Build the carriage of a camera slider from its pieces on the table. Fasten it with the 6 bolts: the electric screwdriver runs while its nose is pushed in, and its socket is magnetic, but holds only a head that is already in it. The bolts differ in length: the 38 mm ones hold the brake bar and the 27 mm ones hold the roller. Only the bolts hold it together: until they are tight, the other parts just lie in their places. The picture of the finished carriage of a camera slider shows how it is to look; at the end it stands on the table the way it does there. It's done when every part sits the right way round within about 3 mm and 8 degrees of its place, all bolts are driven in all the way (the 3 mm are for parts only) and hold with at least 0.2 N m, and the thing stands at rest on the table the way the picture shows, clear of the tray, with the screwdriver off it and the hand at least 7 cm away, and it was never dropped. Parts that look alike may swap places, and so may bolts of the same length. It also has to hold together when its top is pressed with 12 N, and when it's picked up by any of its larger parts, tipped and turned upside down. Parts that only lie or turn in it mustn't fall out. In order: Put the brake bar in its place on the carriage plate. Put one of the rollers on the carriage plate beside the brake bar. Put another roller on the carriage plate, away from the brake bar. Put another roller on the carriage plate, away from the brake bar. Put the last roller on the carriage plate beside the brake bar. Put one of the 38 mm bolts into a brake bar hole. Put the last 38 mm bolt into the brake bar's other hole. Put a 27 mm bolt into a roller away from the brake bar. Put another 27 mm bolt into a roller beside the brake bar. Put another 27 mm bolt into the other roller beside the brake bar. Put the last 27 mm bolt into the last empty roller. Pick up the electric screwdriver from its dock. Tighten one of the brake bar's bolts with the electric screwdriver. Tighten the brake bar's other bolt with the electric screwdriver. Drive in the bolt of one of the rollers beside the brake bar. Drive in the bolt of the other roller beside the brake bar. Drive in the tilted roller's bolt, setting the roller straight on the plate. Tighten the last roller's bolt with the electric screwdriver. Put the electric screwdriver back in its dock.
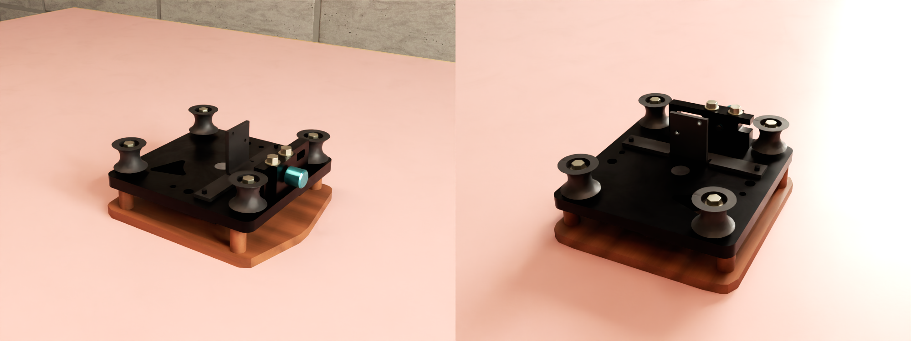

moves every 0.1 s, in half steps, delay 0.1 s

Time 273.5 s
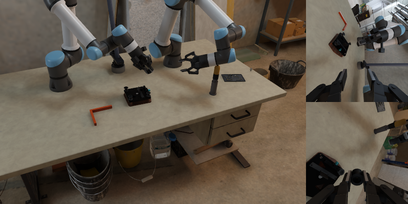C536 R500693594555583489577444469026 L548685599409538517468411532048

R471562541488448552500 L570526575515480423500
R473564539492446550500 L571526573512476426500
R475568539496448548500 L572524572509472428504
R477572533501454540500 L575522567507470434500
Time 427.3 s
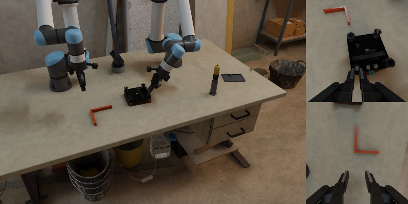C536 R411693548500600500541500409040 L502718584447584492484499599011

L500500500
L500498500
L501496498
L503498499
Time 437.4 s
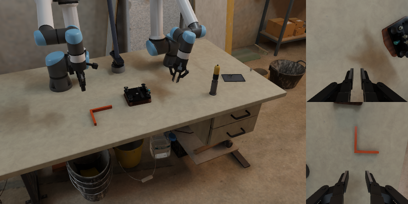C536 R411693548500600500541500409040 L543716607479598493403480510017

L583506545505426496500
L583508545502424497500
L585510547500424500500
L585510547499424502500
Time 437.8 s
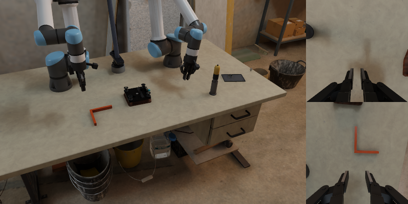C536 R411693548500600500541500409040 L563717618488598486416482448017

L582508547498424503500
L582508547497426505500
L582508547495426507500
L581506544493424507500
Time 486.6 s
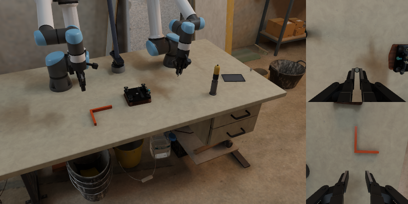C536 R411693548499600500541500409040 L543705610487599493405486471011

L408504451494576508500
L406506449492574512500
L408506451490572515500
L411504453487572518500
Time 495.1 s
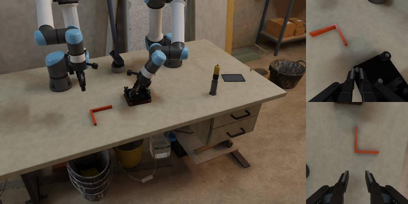C536 R411693548500600500541500409040 L474718573446584507510499599011

hold
hold
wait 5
L500502500
L500500500
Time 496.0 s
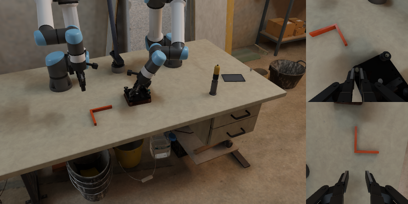C536 R411693548500600500541500409040 L474718573446584507510499599011

L499496502
L501496503
L502498501
L503502499
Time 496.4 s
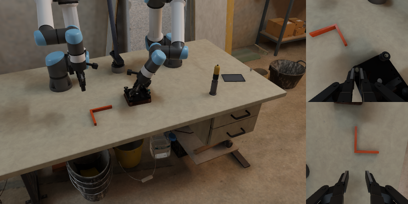C536 R411693548500600500541500409040 L474718573446584506510499600011

L500504500
L500504500
hold
L500502500
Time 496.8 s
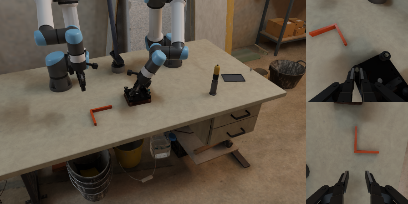C536 R411693548500600500541500409040 L474718573446584507510499600011

hold
hold
hold
hold
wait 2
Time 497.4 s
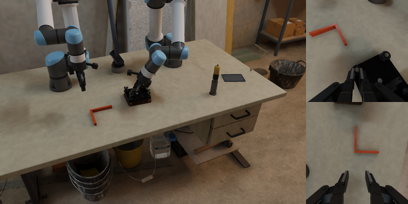C536 R411693548500600500541500409040 L474718573446584507510499600011

L500498500
L500496500
hold
L500502500
L500504500
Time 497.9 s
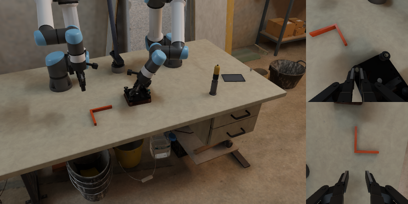C536 R411693548500600500541500409040 L474718573446584507510499600011

L500504500
L500504500
hold
hold
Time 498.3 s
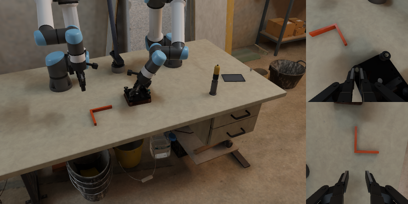C536 R411693548500600500541500409040 L474718573446584507510499599011

hold
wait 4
L500500500
hold
L497498501
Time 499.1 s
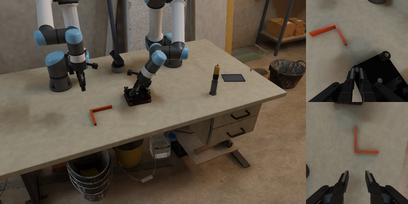C536 R411693548500600500541500409040 L474718573446584507510499600011

hold
L497502501
hold
hold
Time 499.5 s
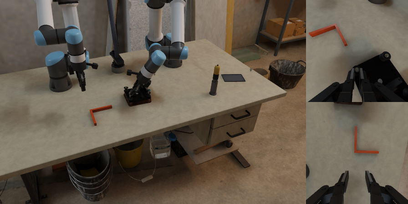C536 R411693548500600500541500409040 L474718573446584506510499600011

L500504500
hold
hold
hold
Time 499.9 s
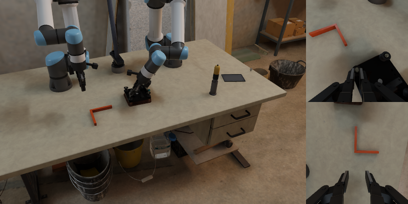C536 R411693548500600500541500409040 L474718573446584507510499599011

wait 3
L500500500
L502498501
hold
L501498498
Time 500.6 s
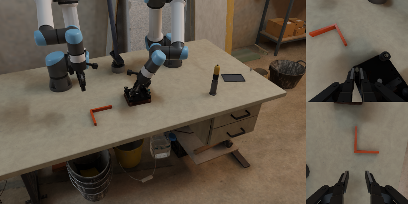C536 R411693548500600500541500409040 L474718574446584507510499600011

L501500498
L500504500
L500504500
L500504500
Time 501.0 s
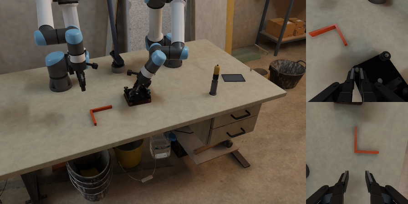C536 R411693548500600500541500409040 L474718573446584507510499600011

hold
hold
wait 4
L500502500
L500498500
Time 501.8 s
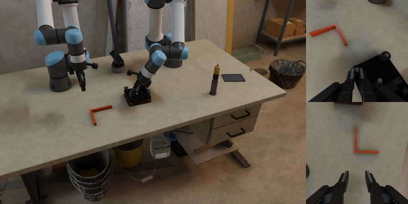C536 R411693548500600500541500409040 L474718573446584507510499599011

hold
L501498498
hold
L500502500
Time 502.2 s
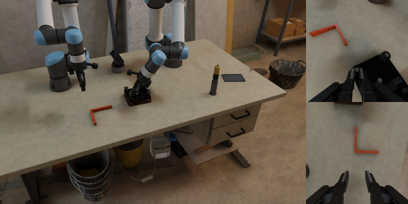C536 R411693548500600500541500409040 L474718573446584507510499600011

hold
L500504500
L500502500
hold
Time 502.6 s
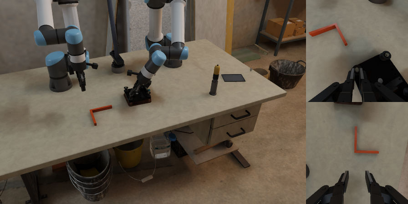C536 R411693548500600500541500409040 L474719573446584507510499599011

hold
hold
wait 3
L500502500
L500504500
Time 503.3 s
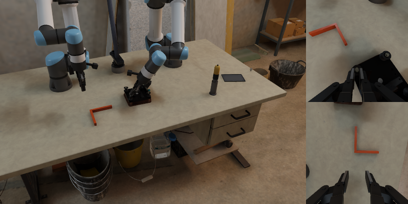C536 R411693548500600500541500409040 L474719573446584506510499600011

L500504500
L500504500
hold
L500502500
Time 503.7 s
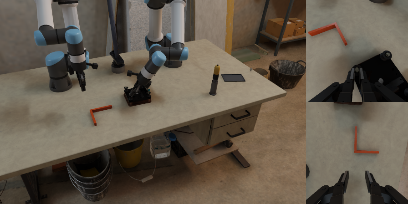C536 R411693548500600500541500409040 L474719573446584507510499600011

hold
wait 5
L500504500
L500506500
hold
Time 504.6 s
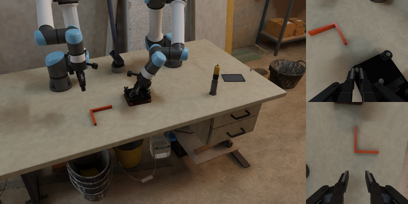C536 R411693548500600500541500409040 L474720573446584507510499599011

hold
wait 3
L500500500500500500515
L500500500500500500506
hold
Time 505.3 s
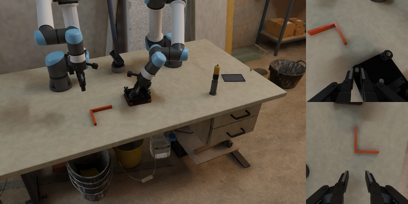C536 R411693548500600500541500409040 L474720573446584507510499600027

hold
hold
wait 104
L500494500500500500504
L502474501
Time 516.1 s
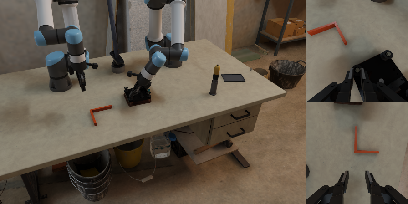C536 R411693548500600500541500409040 L474720573446584507510499600017

L513454502499502497500
L536438508499502494500
L557434513497504493507
L570436515496506492500
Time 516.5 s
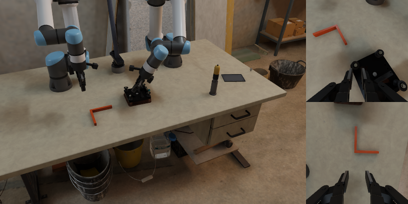C536 R411693548500600500541500409040 L480710575448585506511499599027

L578442518497506491507
L582444518498506489500
L586444520496506488506
L586448520496506488500
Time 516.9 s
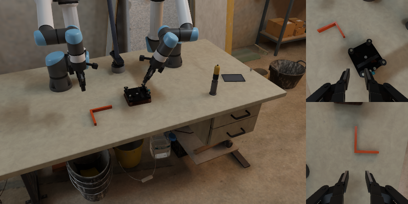C536 R411693548500600500541500409040 L497697578454589505515502599041

L584452522498508489506
L584452522498508489500
L584450522499506487505
L586452523499506487500
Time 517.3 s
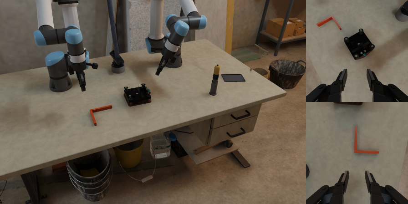C536 R411693548500600500541500409040 L515686583461592504520504598052

L592458522496508488505
L598466524497508486500
L599472525499508487500
L599478525499508487500
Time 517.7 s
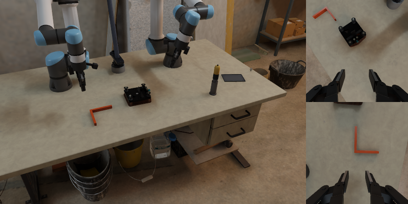C536 R411693548500600500541500409040 L538676589471596503526505596056

L599486525497508486504
L599496525497508486500
L598502524497508486500
L598508524499508484500
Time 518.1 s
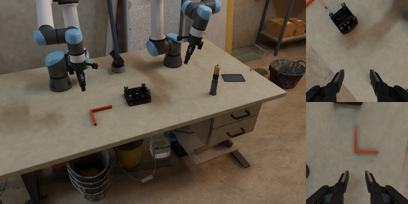C536 R411693548500600500541500409040 L557674594478598502531505595060

L598512524500508486500
L598516524499508487500
L595520525497508486500
L597522526499508484500
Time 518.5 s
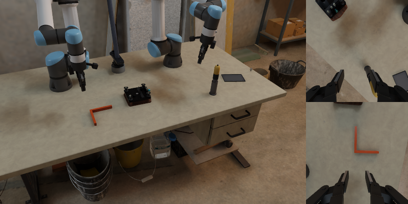C536 R411693548500600500541500409040 L578677600487599502537503593060

L595520525499506484500
L591520524499506487500
L577520519498506489500
L550522513500504490500
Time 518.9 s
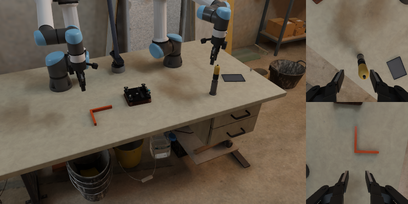C536 R411693548500600500541500409040 L599682605497600500543501590060

L524520507
L509514501
hold
L500500500
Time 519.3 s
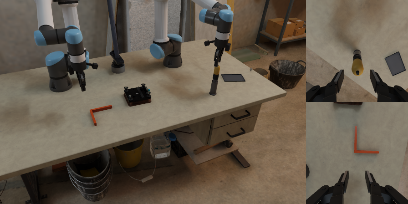C536 R411693548500600500541500409040 L602685606499600501543500590060

hold
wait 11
L501502498500500500490
L506516499
L508534498
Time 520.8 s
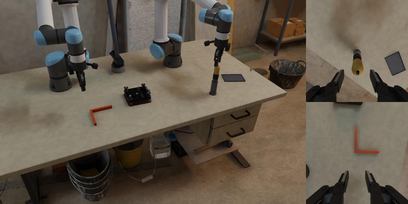C536 R411693548500600500541500409040 L602685606500600501543500590058

L508550498
L504554501
L502546501
L502532501
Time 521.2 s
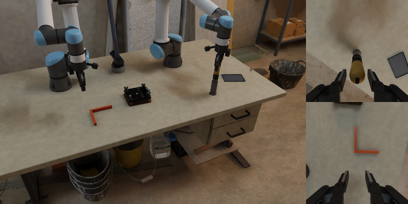C536 R411693548500600500541500409040 L604695606499600501543500590050

L502518501
hold
hold
hold
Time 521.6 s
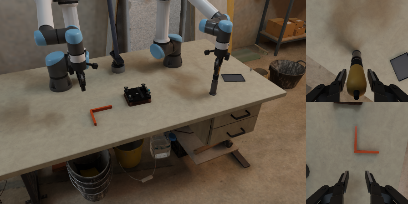C536 R411693548500600500541500409040 L604699606499600501543500590050

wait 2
L498498499
L496496499
L494496501500500500460
L497498501500500500460
L500500500500500500460
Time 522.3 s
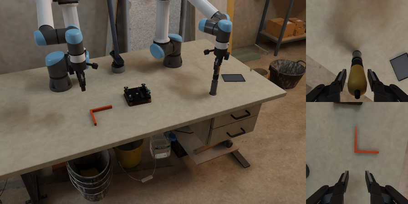C536 R411693548500600500541500409040 L603698606500600501543500590037

L500502500500500500490
L500500500500500500490
L500500500500500500490
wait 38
R502500501500500500474
R512504511496500499500 L500484500
R528510522491500496475 L500462500
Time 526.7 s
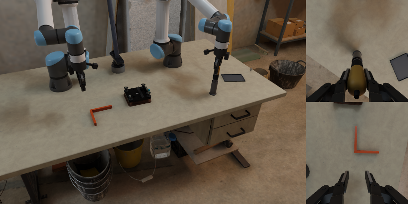C536 R411693548500600500541500409016 L603698606499600501543500590034

R545518536485502494500 L501442498
R560526547479502492495 L501438498
R570526553475502490500 L500428500
R574526559475502490500 L496416502
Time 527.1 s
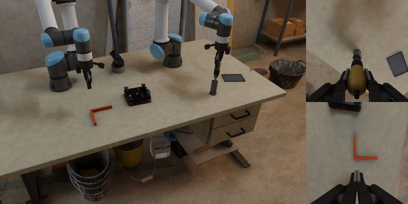C536 R420696555503599489540489409000 L603688606500600501543500590034

R574526559476502488500 L478422497
R575526560475502487500 L455438488
R574524559475502487500 L430466481
R573524560475502487500 L411490477
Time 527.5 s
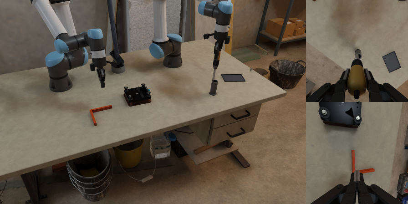C536 R436702568509595471537470412000 L598672605500600500543500590034

R573526560475502487500 L402502476
R574526559476502488500 L401506478
R574528561476502488500 L401506478
R573528560475500487500 L401502478
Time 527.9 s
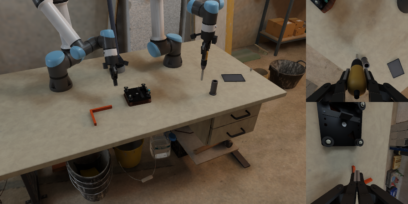C536 R452707581515587453532451419000 L578672600500600501543499590034

R571530559475500487500 L398502478
R569532558476502488500 L396502479
R563540549480500491500 L396502479
R551548535484500491500 L401504478
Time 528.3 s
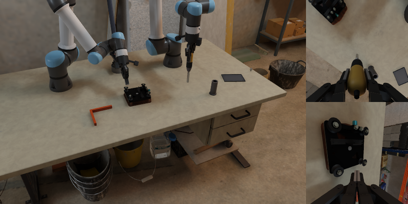C536 R468713594521576438527435429000 L555673595501600501543499590034

R532548520489500495500 L403506479
R514542507 L401508478
R504526501 L401506475
L402506476
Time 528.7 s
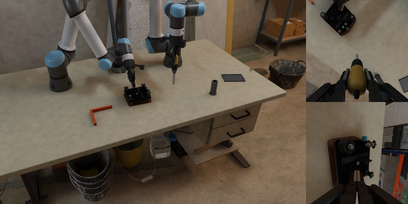C536 R475724599523569432524428435000 L531675590501600501543499590034

L404504477
L404506477
L402506476
L401504478
